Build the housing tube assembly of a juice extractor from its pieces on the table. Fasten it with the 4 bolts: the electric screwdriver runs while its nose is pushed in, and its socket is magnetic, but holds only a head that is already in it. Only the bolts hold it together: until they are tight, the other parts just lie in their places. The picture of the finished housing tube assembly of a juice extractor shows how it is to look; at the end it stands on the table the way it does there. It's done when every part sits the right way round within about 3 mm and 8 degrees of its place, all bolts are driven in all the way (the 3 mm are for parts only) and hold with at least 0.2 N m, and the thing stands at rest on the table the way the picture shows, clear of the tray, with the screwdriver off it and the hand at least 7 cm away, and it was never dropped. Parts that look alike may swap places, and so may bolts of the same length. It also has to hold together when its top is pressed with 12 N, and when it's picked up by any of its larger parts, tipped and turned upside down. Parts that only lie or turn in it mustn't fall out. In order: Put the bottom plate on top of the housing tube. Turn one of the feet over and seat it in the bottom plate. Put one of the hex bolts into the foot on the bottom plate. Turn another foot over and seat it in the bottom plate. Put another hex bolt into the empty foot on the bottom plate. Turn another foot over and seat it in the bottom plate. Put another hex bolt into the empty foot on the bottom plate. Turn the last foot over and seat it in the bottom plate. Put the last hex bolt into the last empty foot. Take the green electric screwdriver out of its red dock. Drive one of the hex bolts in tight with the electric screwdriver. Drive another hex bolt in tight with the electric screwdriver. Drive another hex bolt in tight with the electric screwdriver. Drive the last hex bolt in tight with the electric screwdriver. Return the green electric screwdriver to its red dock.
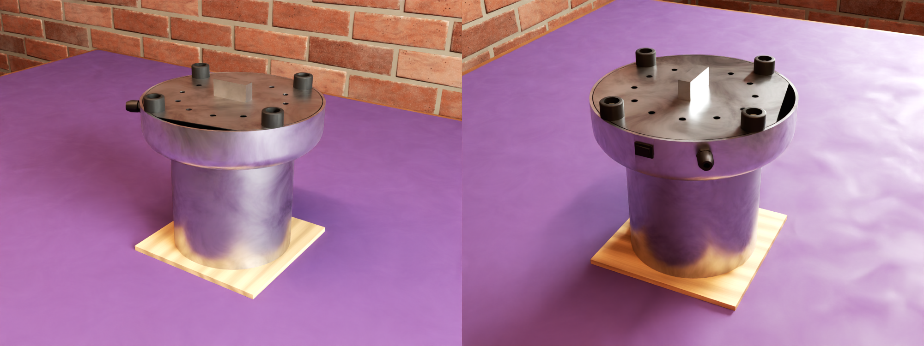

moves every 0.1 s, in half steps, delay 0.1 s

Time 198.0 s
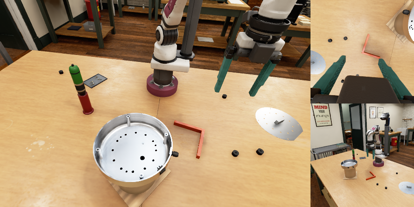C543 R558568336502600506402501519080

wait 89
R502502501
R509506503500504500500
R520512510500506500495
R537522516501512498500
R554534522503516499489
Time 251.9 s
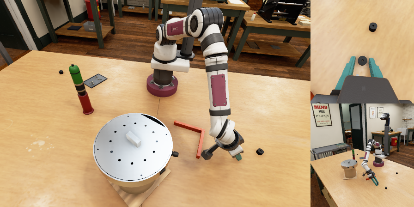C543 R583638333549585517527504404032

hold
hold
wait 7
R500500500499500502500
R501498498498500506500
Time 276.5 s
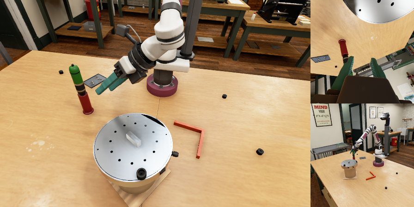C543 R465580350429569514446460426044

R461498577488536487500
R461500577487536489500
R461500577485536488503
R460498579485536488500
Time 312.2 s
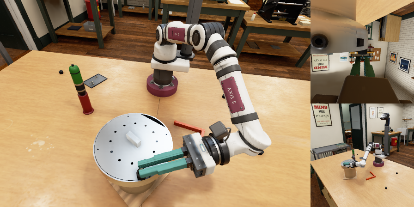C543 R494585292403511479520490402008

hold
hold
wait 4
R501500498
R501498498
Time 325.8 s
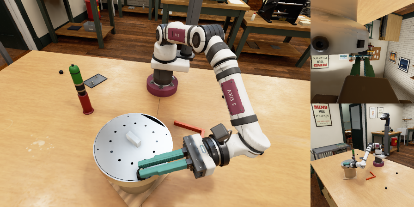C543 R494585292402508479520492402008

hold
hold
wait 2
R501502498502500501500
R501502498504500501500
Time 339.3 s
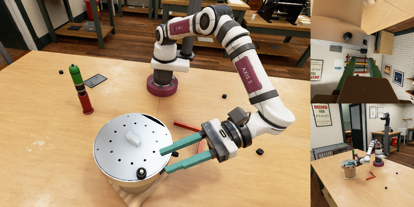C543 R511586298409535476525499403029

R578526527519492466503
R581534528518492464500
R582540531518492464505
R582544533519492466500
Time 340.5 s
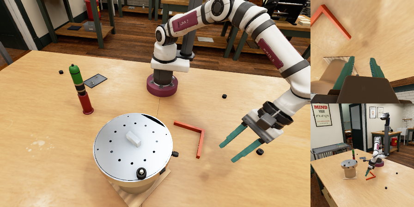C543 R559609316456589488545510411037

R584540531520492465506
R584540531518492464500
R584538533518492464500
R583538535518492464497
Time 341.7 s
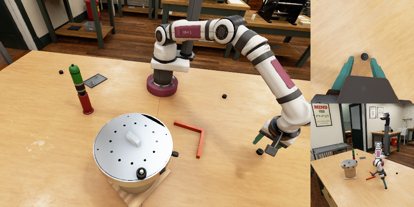C543 R604630336518596519564503423040

R506504500501500496500
hold
hold
hold
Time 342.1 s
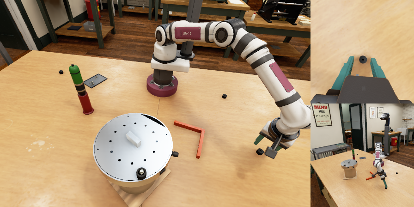C543 R606631336520596520564503424040

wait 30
R500500500500500500503
R500500500501500498500
R500502500504500495496
R502508501511500489500
R502514501514500484490
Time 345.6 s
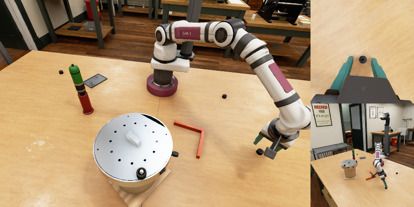C543 R606631336522595521565502424043

R503518499518500481500
R503522497518500479500
R503524497515500482500
R502522501511502489500
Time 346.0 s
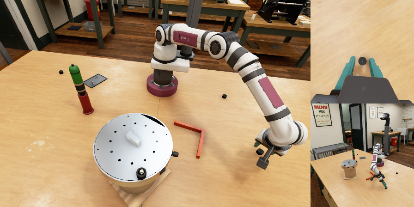C543 R606634336533589532565504424033

R500516500
R503512499501500498503
hold
R500504500
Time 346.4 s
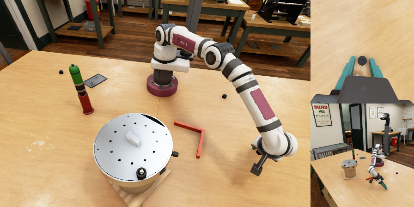C543 R607638336537585536565504424033

hold
R500500500500500500496
hold
hold
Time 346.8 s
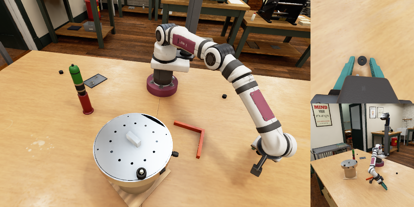C543 R607638336537585536565504424033

hold
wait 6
R500500500500500500468
hold
hold
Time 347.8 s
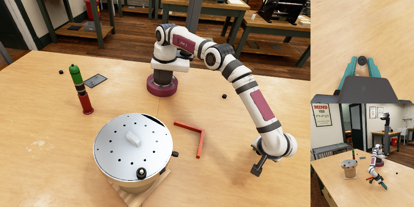C543 R607638336537585536565504424021

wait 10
R498498499497502503500
R497496497493502508500
R495494496488504515500
R491492495482504521500
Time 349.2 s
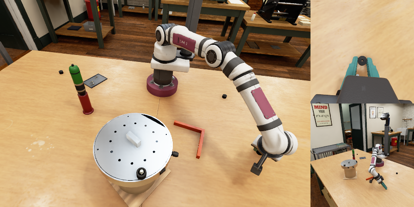C543 R607638335536587534564504424021

R487492495478504524500
R483492494477504528500
R478492490476506530500
R473492488476506530500
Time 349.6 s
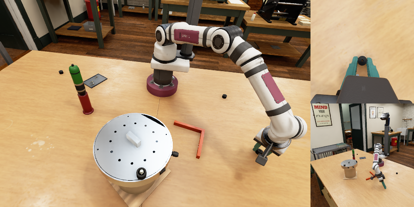C543 R604637334522595520561502421021

R469494486476506530500
R467494486476506530500
R465496485477506532500
R463496484477506532500
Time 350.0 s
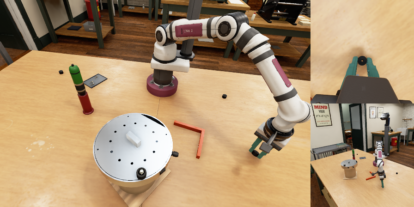C543 R598635332503600503557501418021

R461496485477506532500
R459496485477506532500
R458498487477506532500
R460500487479506533500
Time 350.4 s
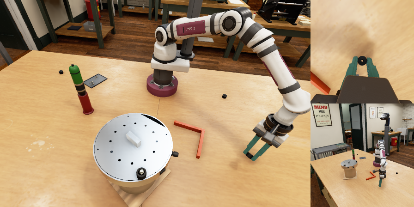C543 R590634328481597487554499416021

R460500487479506533500
R462502488479508533500
R464502489479506533500
R467502490479506533500
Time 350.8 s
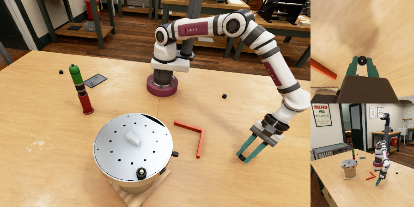C543 R582634325460588475550498413021

R469504493479506533500
R474506495479506533500
R478508496481506534500
R484508496482506532500
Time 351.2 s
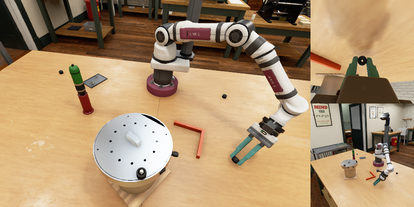C543 R576635324440572466547497412021

R488508498484506526500
R493510497489504519500
R496510499493502514500
R498508499
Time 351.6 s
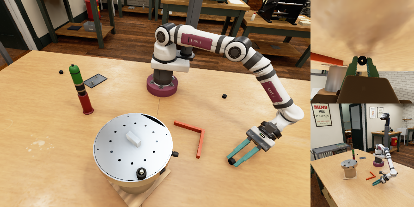C543 R573637323427556461544496410021

hold
R500504500500500500500
hold
hold
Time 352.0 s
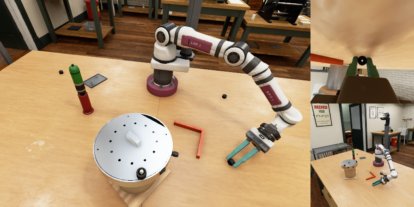C543 R573637323424552461544496410021

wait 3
R500502500
R500500500500500500515
R500500500500500500508
hold
hold
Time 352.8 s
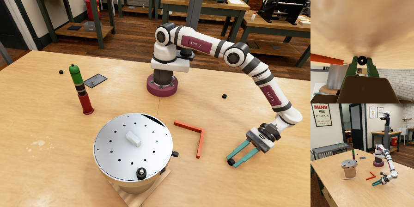C543 R573637323424552460544495410031

hold
hold
hold
R500500500501500496500
R500500500505500493500
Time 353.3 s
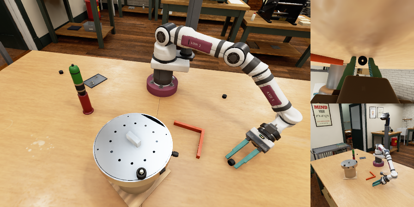C543 R573637323424552460544495410029

R500498500507500488500
R500498500509500482500
R501498498514500475500
R501498498517500470500
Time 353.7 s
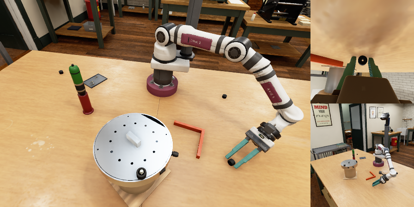C543 R573637323429560463544496410029

R498498499519500466500
R500498500519500466500
R500498500519500466500
R500498500519500466500
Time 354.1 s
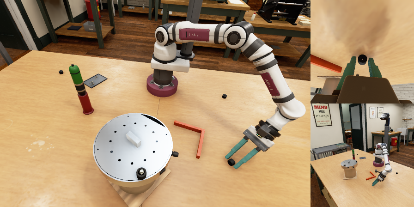C543 R573637323444578471543497410029

R500500500517502466500
R500500500517502466500
R499500502519500466500
R499500502519500466500
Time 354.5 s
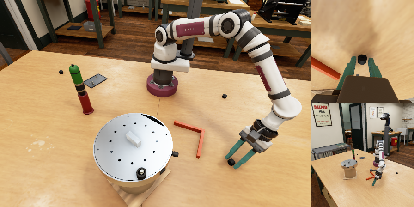C543 R573637323468593483542498409029

R500500500519500466500
R498500499519500466500
R499500497519500466500
R501500498517500466500
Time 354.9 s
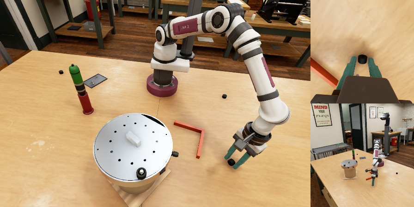C543 R573637323488599495542500409029

R502500501517500466500
R502502501519500466500
R500504500519500466500
R500504500517500466500
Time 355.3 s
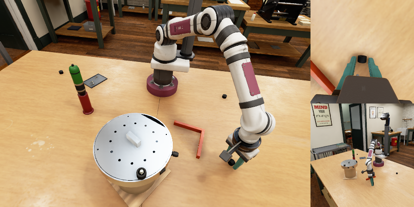C543 R574637323511599507542502409029

R500502500516500468500
R500502500515500471500
R500502500510500478500
R500502500507500488500
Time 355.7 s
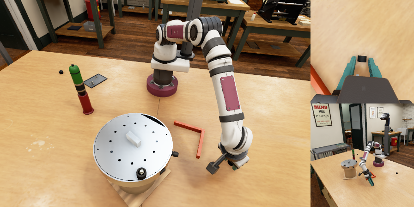C543 R574638323533592519543503410029

R498502499505500493500
hold
hold
hold
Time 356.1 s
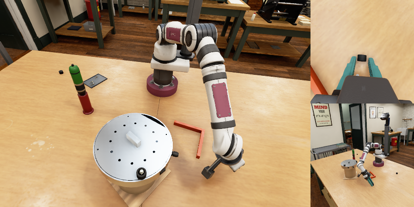C543 R574638323539589522543504410029

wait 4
R501502503
hold
R503502503
R501502503
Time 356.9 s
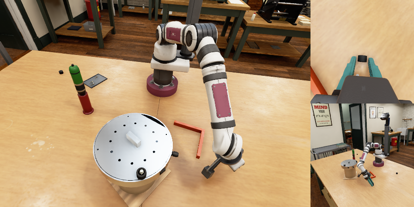C543 R574638323539589522543504410029

R501502503
hold
hold
R500500500500500500471
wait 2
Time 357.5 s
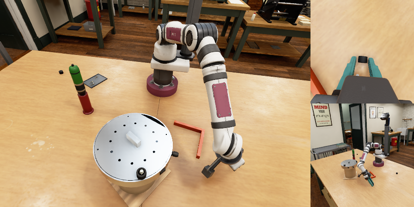C543 R574638324539589522543504410029

hold
hold
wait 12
R498494499
R494486498499500502500
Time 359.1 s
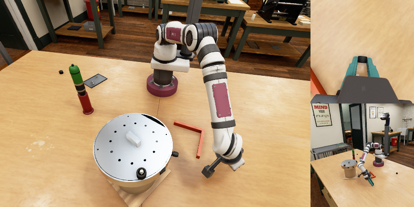C543 R574638324539589522543504410021

R481472495497502507500
R466460494494502515500
R445448492492502522500
R429436491491504529500
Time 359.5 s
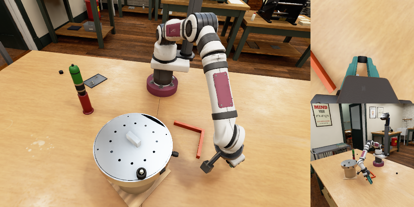C543 R567630322531593518541503409021

R416430490490504533500
R409428492489504534500
R405426490489504536500
R409424487490504539500
